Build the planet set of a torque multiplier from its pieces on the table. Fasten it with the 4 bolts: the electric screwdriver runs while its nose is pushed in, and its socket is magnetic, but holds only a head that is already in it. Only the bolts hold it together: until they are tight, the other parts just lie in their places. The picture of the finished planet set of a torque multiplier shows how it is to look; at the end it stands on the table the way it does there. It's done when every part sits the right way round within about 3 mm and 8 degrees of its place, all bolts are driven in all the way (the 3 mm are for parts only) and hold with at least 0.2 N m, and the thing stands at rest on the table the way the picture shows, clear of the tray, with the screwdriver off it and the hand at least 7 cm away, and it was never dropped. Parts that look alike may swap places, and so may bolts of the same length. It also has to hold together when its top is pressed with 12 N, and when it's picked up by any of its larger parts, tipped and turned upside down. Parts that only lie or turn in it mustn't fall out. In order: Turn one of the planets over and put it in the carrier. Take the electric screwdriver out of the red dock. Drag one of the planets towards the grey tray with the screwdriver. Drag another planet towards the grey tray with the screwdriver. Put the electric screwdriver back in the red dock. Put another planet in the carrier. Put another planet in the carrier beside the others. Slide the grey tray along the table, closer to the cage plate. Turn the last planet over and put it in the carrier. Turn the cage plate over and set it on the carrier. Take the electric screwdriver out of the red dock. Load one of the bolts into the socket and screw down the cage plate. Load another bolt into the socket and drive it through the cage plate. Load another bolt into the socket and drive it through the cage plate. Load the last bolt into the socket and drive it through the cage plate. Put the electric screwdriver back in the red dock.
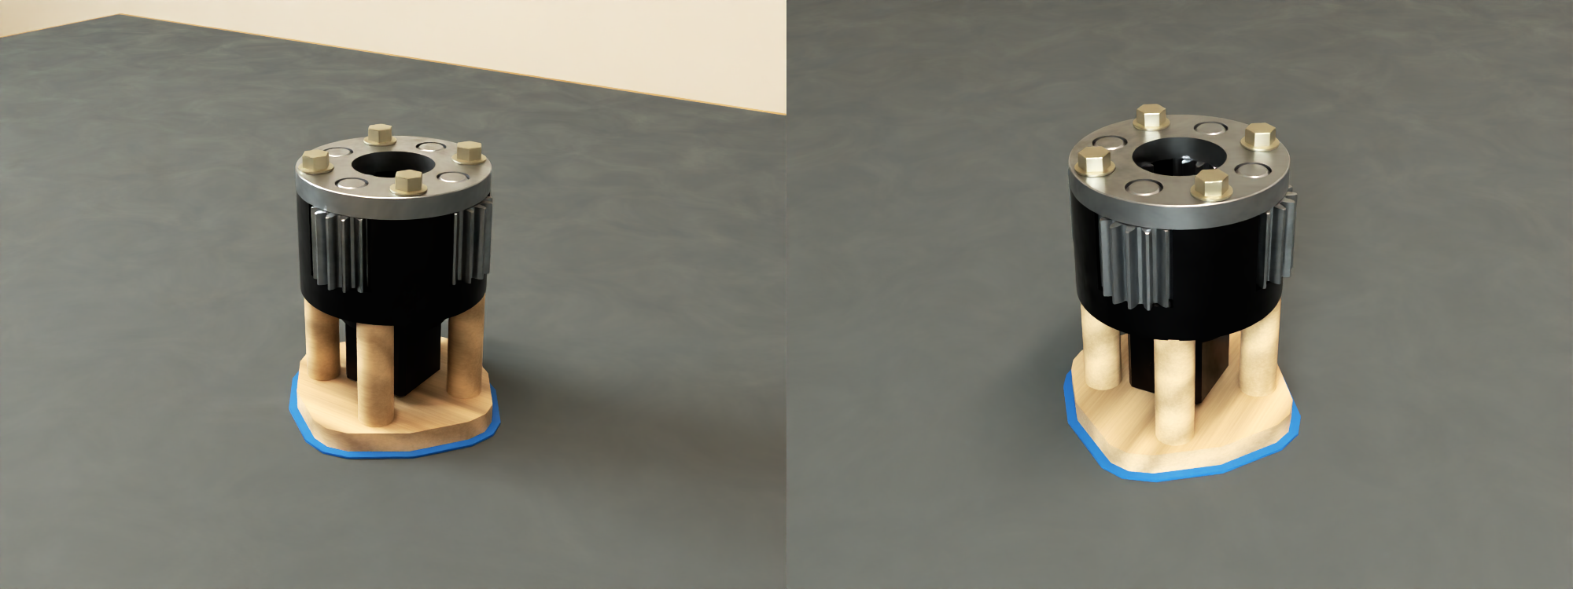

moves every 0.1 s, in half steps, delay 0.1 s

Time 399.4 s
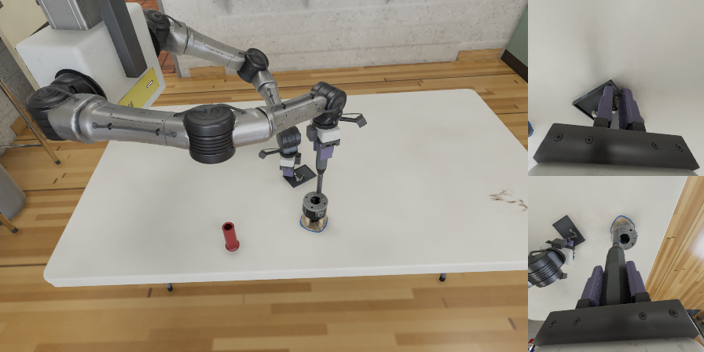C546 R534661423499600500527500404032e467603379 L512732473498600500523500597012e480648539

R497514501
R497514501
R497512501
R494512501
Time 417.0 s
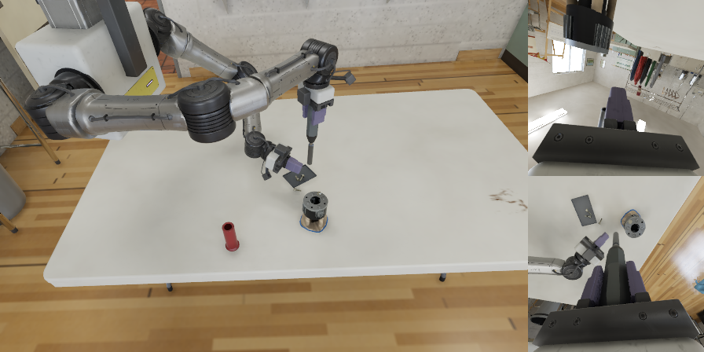C546 R527637435497600499550501414032e467590381 L519693442583528452546515588000e468662543

R505498489 L498524513460478552500
R505498489 L500524510460476552500
R505498489 L503524507461472551507
R506498487 L504522505464468550500
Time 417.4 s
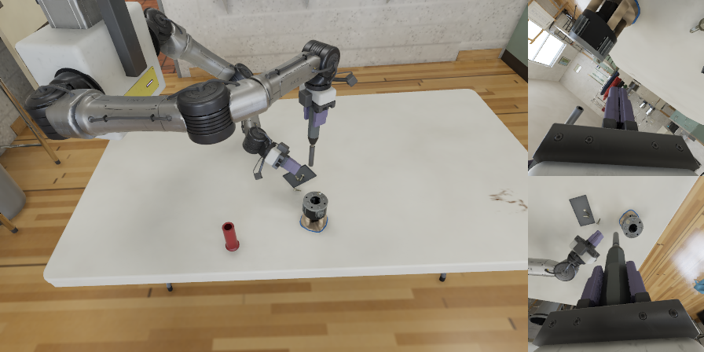C546 R528638433497600499550501414032e467591380 L518698445577545455517554582002e464665543

R506498487 L504522505464466550500
R506498487 L505518506465464549500
R507498486 L504518505467462548504
R508496484 L504518505470458547500
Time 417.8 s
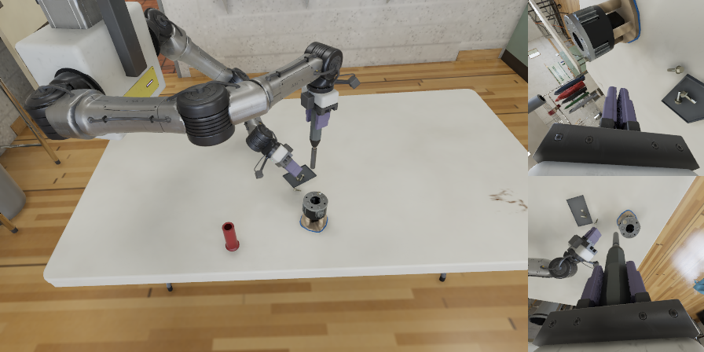C546 R529638429497600499550501414032e467591379 L520703446567562460467574559006e461669541

R508496484 L504518505471456546500e492514480
R507496486 L504516505472454544500
R506498487 L504516505475452544500
R506498487 L503516502476450542500
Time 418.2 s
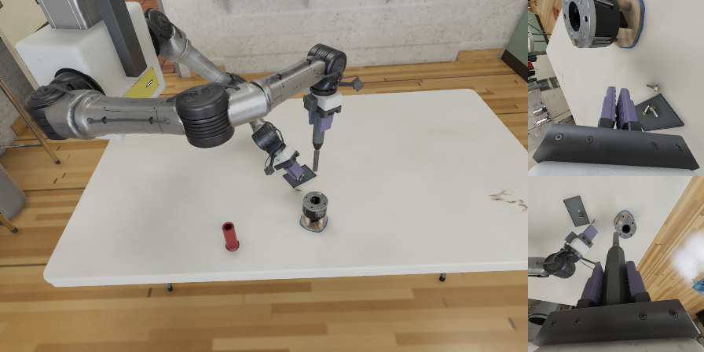C546 R531637426497600499550501414032e466591379 L520708448557576467428565526006e459673536

R506500487 L505516503477448540503
R506498487 L505518506480446540500
R506498487 L505518506483446539500
R506498487 L504516505484444538500
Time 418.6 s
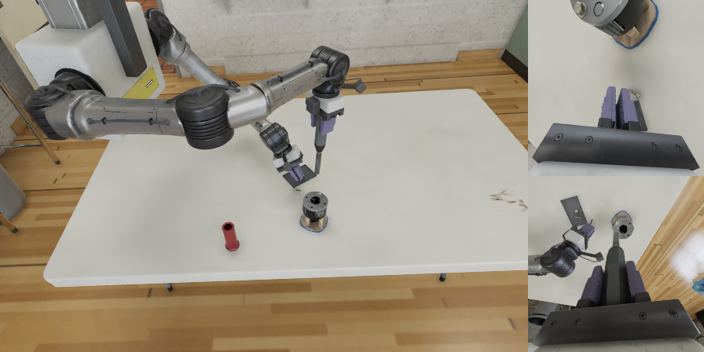C546 R532638424497600499550501414032e466592378 L521711449546585474411544489006e456676527

R505498489 L504516505488442535504
R504498491 L504518505491440535500
R504498491 L504518505492438533500
R504496491 L504518505496438531500
